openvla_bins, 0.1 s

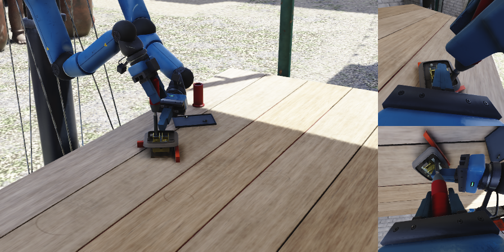R -93 -91 1647, 47 87 15, 41 -36 84, 38. L -84 -3 1671, -28 72 -63, -95 -12 30, 0. Base. Camera 740, -2 -92 -39

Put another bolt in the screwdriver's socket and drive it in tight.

128 128 128 128 128 128 76 128 128 128 128 128 128 1 128 128 128
